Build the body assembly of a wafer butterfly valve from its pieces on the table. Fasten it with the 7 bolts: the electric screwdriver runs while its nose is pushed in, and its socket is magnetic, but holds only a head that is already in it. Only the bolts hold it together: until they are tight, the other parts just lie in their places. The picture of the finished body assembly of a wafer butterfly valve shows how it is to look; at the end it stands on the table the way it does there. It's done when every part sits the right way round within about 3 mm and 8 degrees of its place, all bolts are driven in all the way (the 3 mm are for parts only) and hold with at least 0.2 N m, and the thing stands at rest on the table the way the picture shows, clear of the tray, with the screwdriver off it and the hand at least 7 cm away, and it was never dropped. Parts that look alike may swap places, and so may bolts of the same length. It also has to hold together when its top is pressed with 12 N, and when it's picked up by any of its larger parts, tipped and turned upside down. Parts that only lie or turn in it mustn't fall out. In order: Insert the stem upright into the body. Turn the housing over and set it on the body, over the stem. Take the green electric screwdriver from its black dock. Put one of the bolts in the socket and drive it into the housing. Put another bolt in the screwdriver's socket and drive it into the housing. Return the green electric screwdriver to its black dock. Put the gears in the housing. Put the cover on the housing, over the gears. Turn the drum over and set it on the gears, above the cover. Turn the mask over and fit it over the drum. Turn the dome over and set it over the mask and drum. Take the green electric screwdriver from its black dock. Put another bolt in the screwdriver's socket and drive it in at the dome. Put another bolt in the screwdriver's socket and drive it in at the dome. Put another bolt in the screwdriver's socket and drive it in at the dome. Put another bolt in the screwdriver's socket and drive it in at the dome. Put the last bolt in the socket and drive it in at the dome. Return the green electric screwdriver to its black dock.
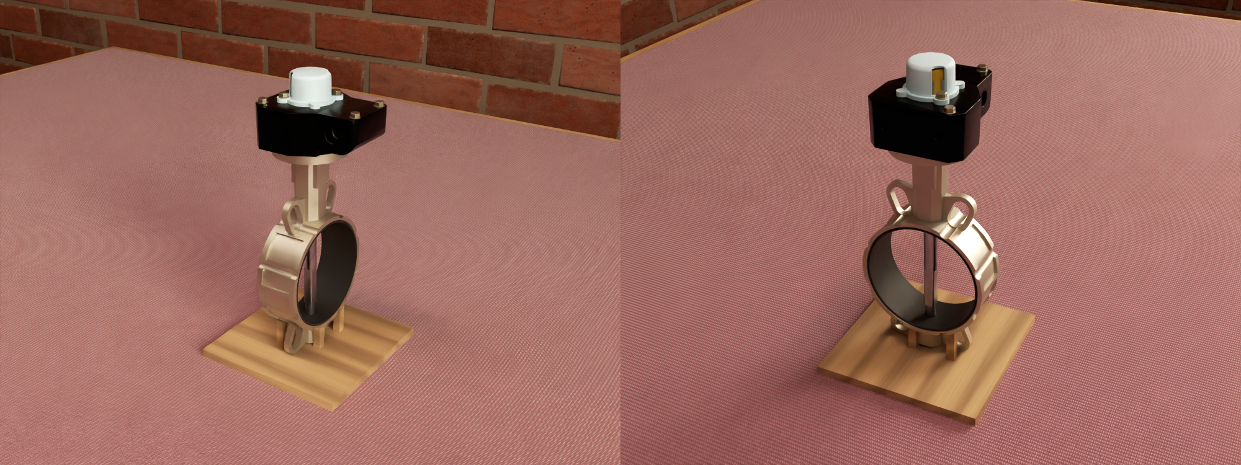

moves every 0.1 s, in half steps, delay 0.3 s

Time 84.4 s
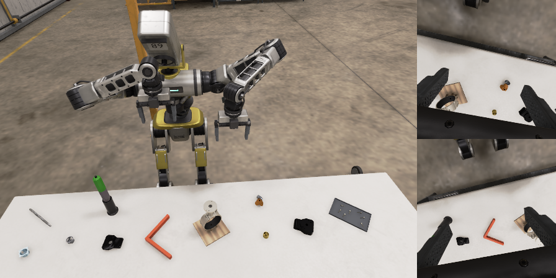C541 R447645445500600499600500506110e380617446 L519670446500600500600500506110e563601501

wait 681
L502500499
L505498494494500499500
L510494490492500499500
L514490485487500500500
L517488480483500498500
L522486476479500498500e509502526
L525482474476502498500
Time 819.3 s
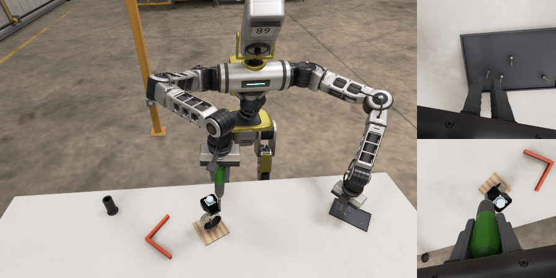C541 R504651376499600500400499503031e457601430 L631733399499600500561500420014e655633451

R500474500 L502508499500500500503
R500484500
L501502502499500498497
hold
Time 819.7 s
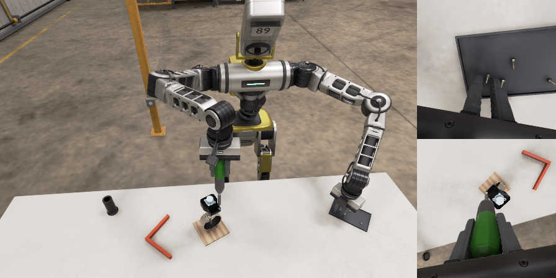C541 R504645376500600500400500503031e458598431 L631736399499600500559500419014e654635450

hold
L500502503501500502489
hold
L502502499
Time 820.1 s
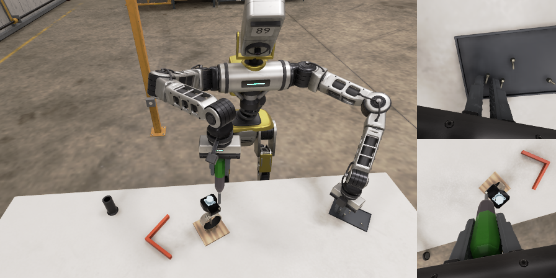C541 R504644376500600500400500503031e458598431 L631736399500600499559499419011e654635450

hold
hold
hold
hold
hold
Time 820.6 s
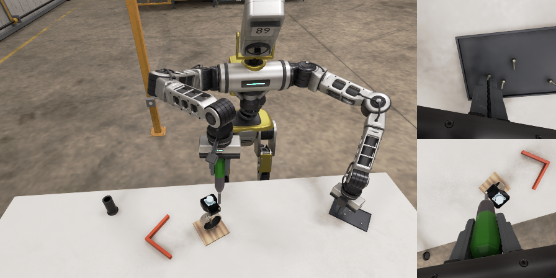C541 R504644376500600500400500503031e458598431 L631736400499600500559500419002e654635450

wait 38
R504496509 L500498500
R511492529 L500484500
R521488549 L497470500498504501500
R529482566 L488460501498512504500
R533480578 L478458501500522507500
R535480584e485476521 L468462504502534513500
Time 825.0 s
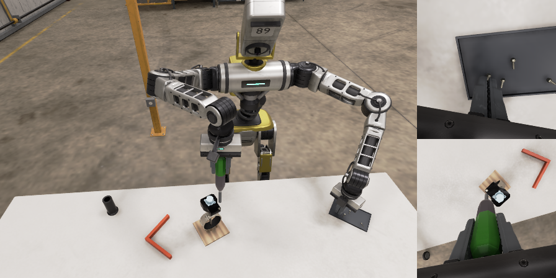C541 R506643380500600499400500503031e456596432 L631734399499600500559500419002e655633451

R536484585 L459468505499544518500
R536486583 L450472507495554521500
R533488575 L446474508495558524500
R526496558 L443474507493560525500
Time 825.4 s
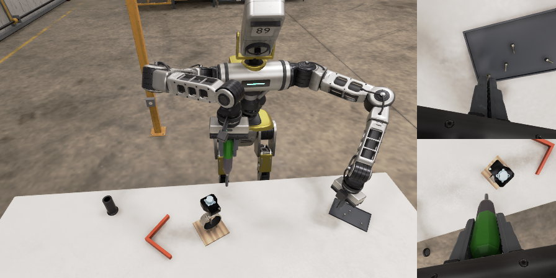C541 R512640395500600499400500503031e453593436 L627726400494600500545503411002e657631453

R518504541 L445474506489560526500
R511508524 L445476506486558525500
R506508511 L445476506483556525500
R502506503 L442476506480556527500
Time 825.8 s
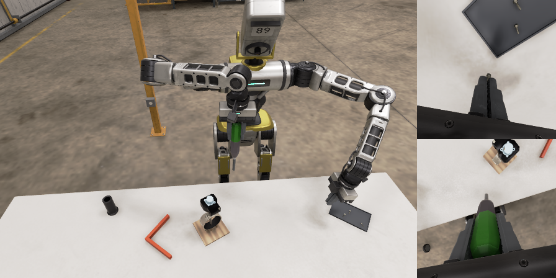C541 R519638411500600499400500503031e453590438 L615720401477597502503503400002e658631455

L442478506477556527500
R500498500 L442480506476556525500e496510495
Re501494504 L440480507475554526500
L440480507470552527500
